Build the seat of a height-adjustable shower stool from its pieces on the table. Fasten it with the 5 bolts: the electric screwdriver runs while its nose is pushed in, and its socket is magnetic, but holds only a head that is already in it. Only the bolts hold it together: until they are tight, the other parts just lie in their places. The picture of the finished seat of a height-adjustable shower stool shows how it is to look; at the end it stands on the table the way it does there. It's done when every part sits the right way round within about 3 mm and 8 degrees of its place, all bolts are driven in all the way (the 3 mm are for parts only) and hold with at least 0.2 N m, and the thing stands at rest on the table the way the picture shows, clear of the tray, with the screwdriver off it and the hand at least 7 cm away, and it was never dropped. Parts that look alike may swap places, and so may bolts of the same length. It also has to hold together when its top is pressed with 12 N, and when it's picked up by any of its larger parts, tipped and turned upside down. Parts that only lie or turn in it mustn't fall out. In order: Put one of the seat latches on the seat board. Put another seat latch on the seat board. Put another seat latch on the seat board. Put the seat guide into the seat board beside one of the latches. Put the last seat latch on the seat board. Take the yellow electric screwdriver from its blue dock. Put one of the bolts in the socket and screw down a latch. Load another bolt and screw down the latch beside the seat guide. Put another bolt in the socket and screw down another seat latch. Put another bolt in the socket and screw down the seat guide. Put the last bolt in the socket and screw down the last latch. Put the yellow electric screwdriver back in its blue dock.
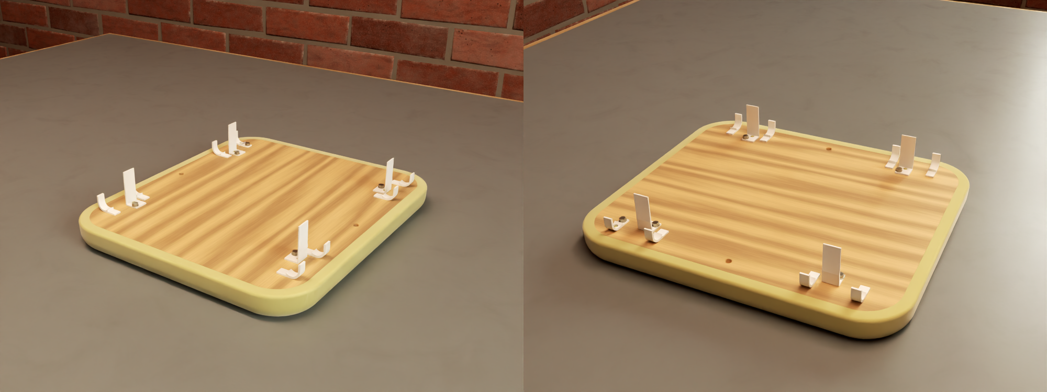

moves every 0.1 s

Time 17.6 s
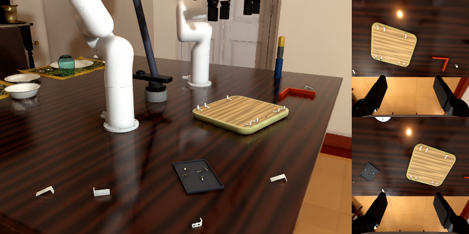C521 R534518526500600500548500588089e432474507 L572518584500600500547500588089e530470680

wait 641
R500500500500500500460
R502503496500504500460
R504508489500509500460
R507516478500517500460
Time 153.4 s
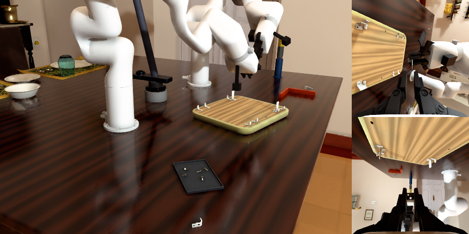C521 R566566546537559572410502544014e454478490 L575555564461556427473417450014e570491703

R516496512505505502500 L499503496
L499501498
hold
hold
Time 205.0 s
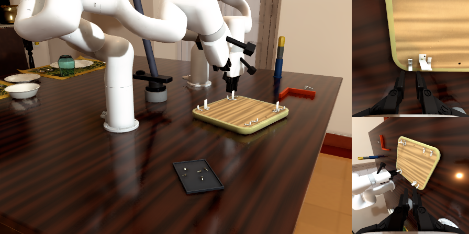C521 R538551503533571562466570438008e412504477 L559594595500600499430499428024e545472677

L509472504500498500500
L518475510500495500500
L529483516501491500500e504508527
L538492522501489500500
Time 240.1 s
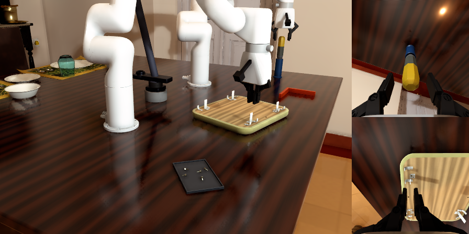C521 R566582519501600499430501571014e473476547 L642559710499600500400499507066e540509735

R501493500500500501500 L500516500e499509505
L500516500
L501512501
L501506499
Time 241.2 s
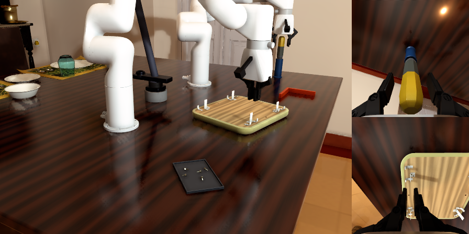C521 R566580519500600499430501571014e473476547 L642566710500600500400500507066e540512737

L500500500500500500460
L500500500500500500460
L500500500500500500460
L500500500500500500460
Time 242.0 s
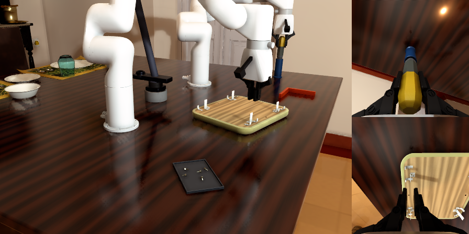C521 R566580519500600499430501571014e473476547 L642566710500600500400500507032e540512737

hold
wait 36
R499500500500500500495
R496501496500501500500 L500497500
R491502490500503500500 L500493500
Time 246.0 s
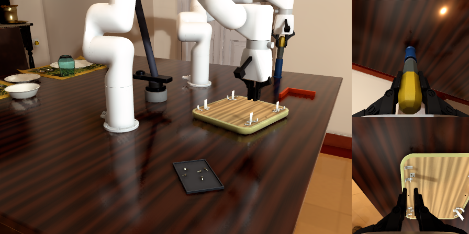C521 R566580518500600499430501571013e473476547 L642566710500600500400500507032e540512737

R484503478500505500505 L500483500
R478503469500507500500 L500471500
R470505461500510500500e488494489 L500460499
R467505459500510500500 L501454500
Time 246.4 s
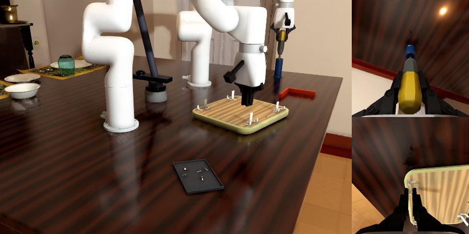C521 R557581506500600499438501578008e469474542 L642555710500600500400500507032e540508735

R466506458500510500500 L500454497500499500500e506485490
R467505457500511500500 L497457491500497500500
R466506457500511500500 L492467481500494500500
R467505456500510500500 L488478470500491500500
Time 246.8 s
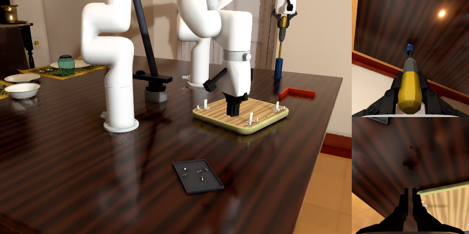C521 R543584488500600499451501587008e466473542 L641538707500600499400500503031e542501730

R467506456500510500500e501498490 L483488460500488500500e494489493
R467506456500511500500 L480491454500485500500
R466506457500511501500 L479494451500484500500
R468505458500510500500e500497480 L480495450500484500500e496488491
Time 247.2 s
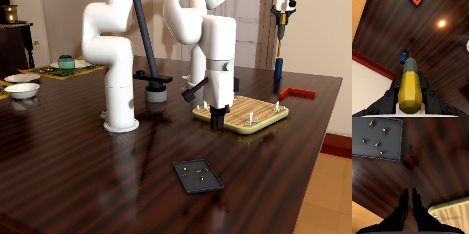C521 R529586469500600500465500594008e467472536 L633534688500600500402500482031e538496727

R467505459500510500500 L479494451500485501500
R467506459500511500500e493497471 L479494451500485501500
R472508464499509500500 L479494451500485500500
R477513470500507501500 L479495452499485500500e499488488
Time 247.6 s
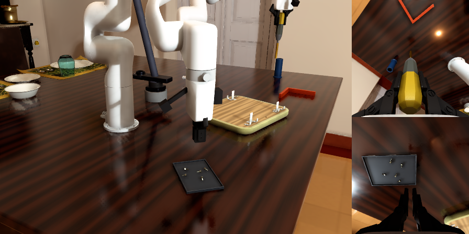C521 R515589452500600500479500598008e464471524 L624532667499600501408500460031e537490721

R487519481500504501500 L480495452499485500500
R493523488499503500500 L480495452500485500500
R500523497 L479494449500485500500e502485481
R502518500 L479494451499484500500
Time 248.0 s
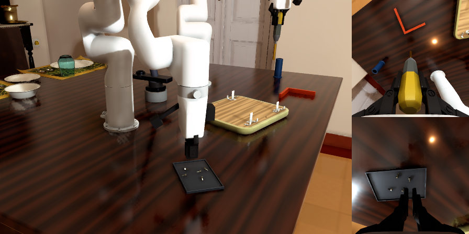C521 R511598447500600501483499599008e451473502 L616530646499600500419500441031e537484714

R501510500 L479495451499484500500
L479495452500485500500e502486477
L479495452500485500500
L480494451499484500500
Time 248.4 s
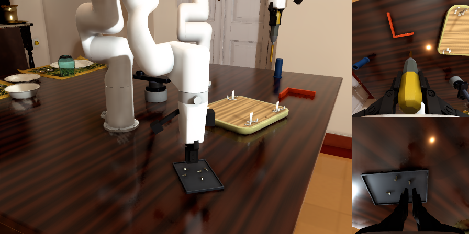C521 R512601447500600500483500599008e451474499 L607529625499600500436499424031e538478704

L480495451500485500500
L480495450500485500500e502489470
L479495449500484499500
L480494451499484499500
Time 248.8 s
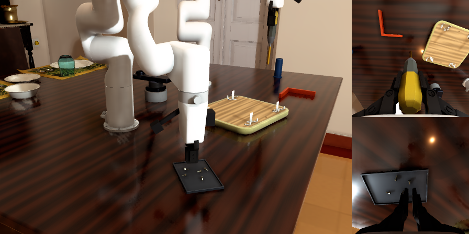C521 R512600447500600500483500599008e451474499 L598527604499600500455500411031e539473690

L480494452499485500500
L482495456500486500500
L485496464500489500500
L490497476499492500500
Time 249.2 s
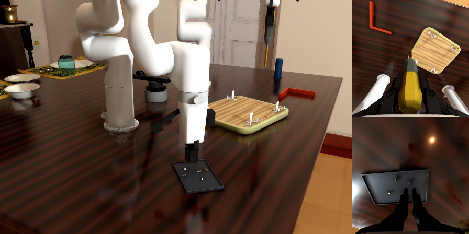C521 R512600447500600500483500599008e451474499 L590526585499600500473500404031e537470676

L496497487499495500500
hold
hold
L500499501
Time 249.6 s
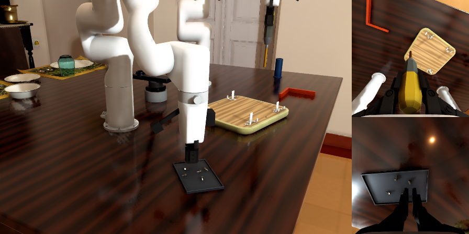C521 R512600447500600500483500599008e451474499 L589525582499600499477499403031e537470674

hold
hold
hold
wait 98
R500502500
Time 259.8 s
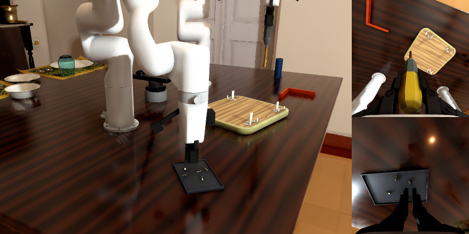C521 R512601447500600500483500599008e451474499 L589525582499600499477499403031e537470674

R500504500
R500507499
R500510499
R500510499
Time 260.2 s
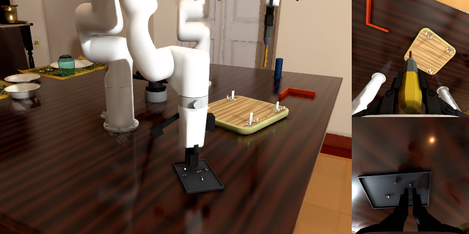C521 R512604446500600500483500599008e450475496 L589525582499600499477499403031e537470674

R500508500
R500504499
R500502500
hold
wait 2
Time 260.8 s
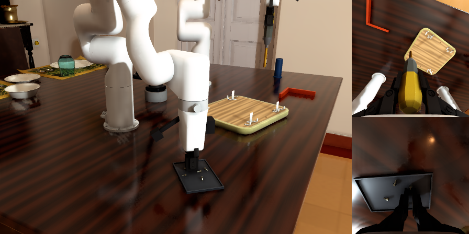C521 R512605446500600500483500599008e450477493 L589525582499600499477499403031e537470674

hold
hold
R500500501
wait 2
R500501500
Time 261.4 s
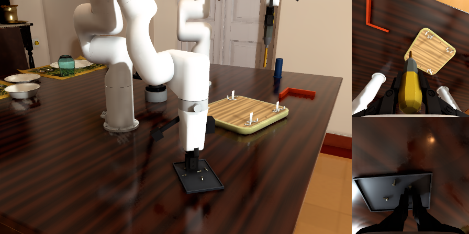C521 R512606446500600500483500599008e450476494 L589525582499600499477499403031e537470674

R500502500
R501503500
R501502500
R500502500
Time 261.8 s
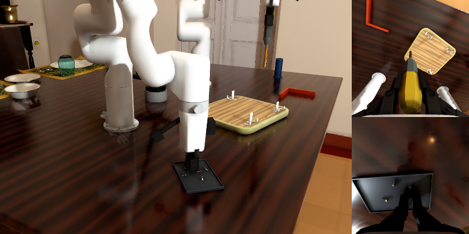C521 R512606446500600500483500599008e450477493 L589525582499600499477499403031e537470674

hold
hold
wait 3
R499501500500500500495
hold
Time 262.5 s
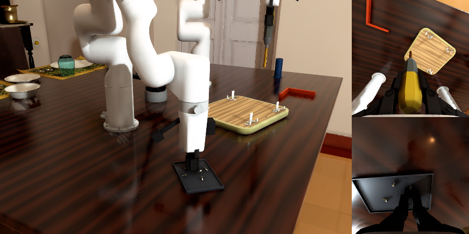C521 R512607446500600500483500599008e450477492 L589525582499600499477499403031e537470674

hold
hold
hold
hold
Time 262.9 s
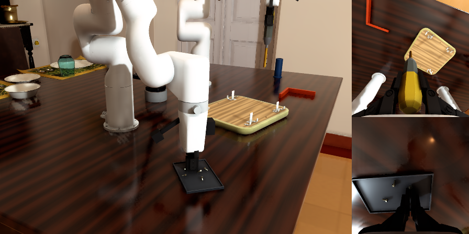C521 R512607446500600500483500599002e450477492 L589525582499600499477499403031e537470674

hold
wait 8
R500499500 L500499499
R500495500 L499499497
R501488500 L497499495
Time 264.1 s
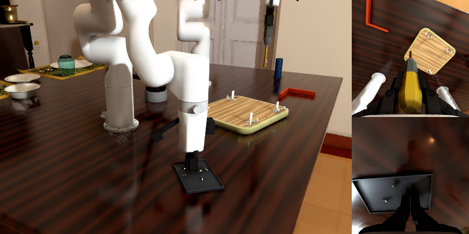C521 R512606446500600500483500599002e450477493 L589525581499600499477499403031e537470673

R502480501500498499500 L495499492
R503476504501494498500 L493499488
R506477510503487496500e504490529 L491499486
R509483516504481494500 L491499485
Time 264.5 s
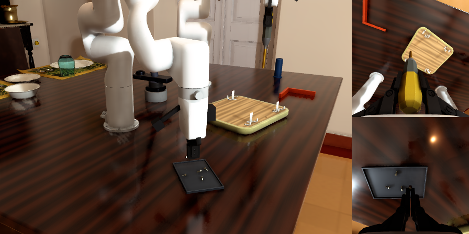C521 R513597448503600502474499596002e451473504 L586525577499600500477499403031e536470670

R511490521505475492500e488499506 L492499485
R512494524506470491500 L492499485
R514495523505469489500 L492499486
R516495524504469488500 L493498486
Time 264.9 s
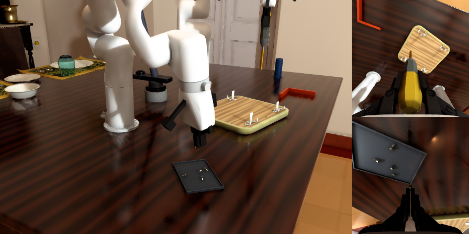C521 R518594458513598512437499578002e442473503 L583525570499600499477499403031e536470665

R514495525503469487500e465515477 L492500486
R515494525502469486500 L491499485
R515495525502470485500 L491499485
R515495526501470485500 L492498486
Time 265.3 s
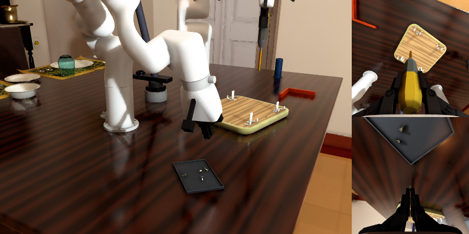C521 R525591469524594524410512542002e429480493 L579525564499600499477499403031e535470660

R514495525500471484500e474524477 L492499486
R515495524499472483500 L493499486
R515495525498472482500 L492499485
R515495525497472481500 L492499486
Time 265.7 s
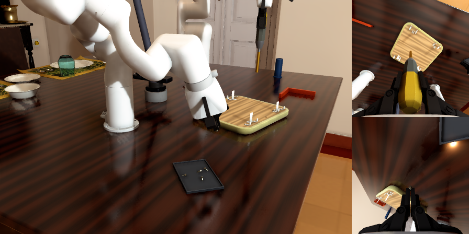C521 R531589479534588535406535502002e420490484 L576525558499600499477499403031e534471655

R515495525496472480500 L492499485
R515495524496474479500e485533478 L492499485
R515495524495475478500 L492499485
R514495525494476478500 L492499486
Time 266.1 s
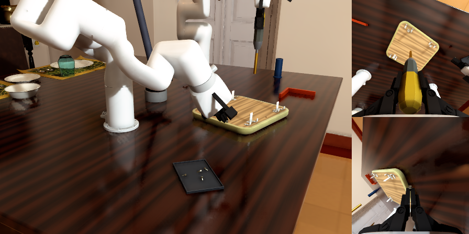C521 R537587489543578545428560465002e414503475 L573525552499600499477499403031e533473650

R514494525493477477500 L492499485
R514494524493477477500 L492499485
R514494524492478476500e496537483 L492500486
R515494525492479475500 L492500486
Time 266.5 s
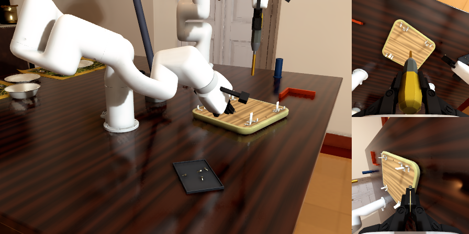C521 R543585500551567554468573439002e412517468 L569525546499600500477499403031e532474644

R515494525491481474500 L491499485
R514494524490482474500 L491499485e494506486
R514494525490482473500 L492499485
R514494524490483473500 L492498486
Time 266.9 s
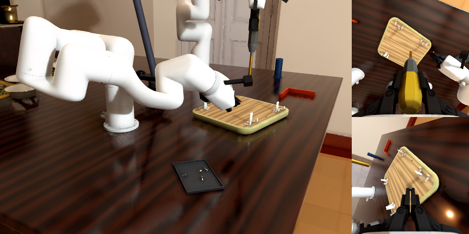C521 R549582511559553561516567427002e413532462 L565525539499600499477499403031e531477638

R514495524489485473500 L494498487
R514495524488486472500 L493498487
R514494524488487472500e513537493 L495499491
R514494523488489471500 L497499494
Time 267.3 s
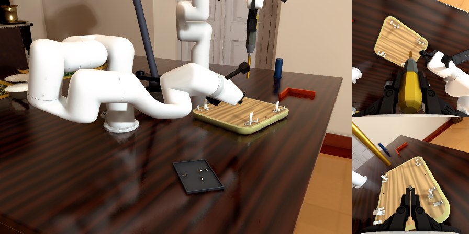C521 R555580521563539567554539426002e419547458 L563525534499600500477499403031e530480633

R514495522488490472500
R512496520489492475500
R509497516492494481500
R505498511495496488500
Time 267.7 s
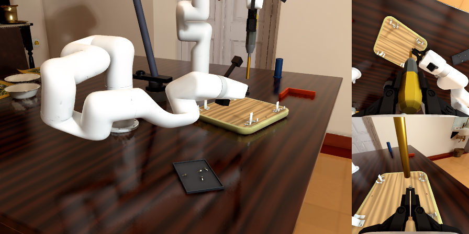C521 R560578529567526570571505430002e425560457 L562525533499600499477499403031e530480632

R503499504
hold
R500500499500500500500
R500500500
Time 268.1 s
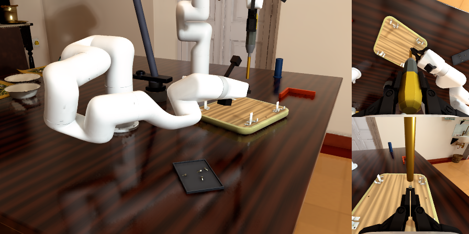C521 R561578530567524571573500431002e426562457 L562525533499600499477499403031e530480632

hold
hold
hold
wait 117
L500500500
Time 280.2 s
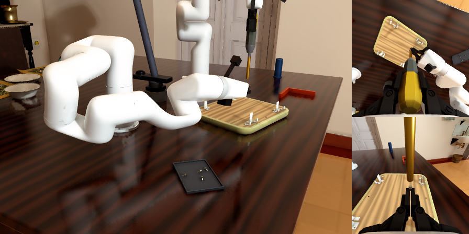C521 R561578530567524571573500431002e426562457 L562525533499600499477499403031e530480632

L502504501
L502508502
L502508502
L500506500
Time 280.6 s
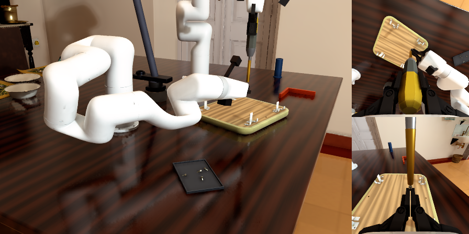C521 R561578530567524571573500431002e426562457 L563528534499600499477499403031e530479633

R500499500 L500505500
L500504500
L500502500
hold
hold
L500500500
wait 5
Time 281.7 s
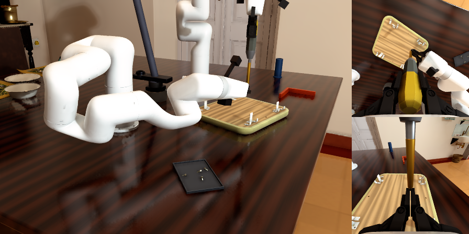C521 R561578530567524571573500431002e426562457 L563530534499600499477499403031e530479634

hold
hold
L500500500500509499500
L500500500500521499500
L501500500500529500500
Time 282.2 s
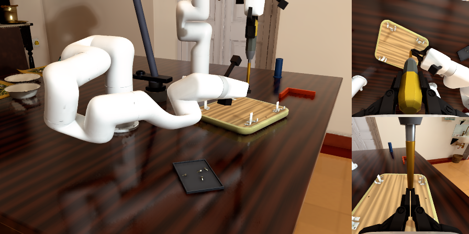C521 R561578531567524571573500431002e426562457 L563530534500600500458500409031e530479634

L501498500500531500500
L501498499500530500500
L500498499500531500500
L500499499499531500500
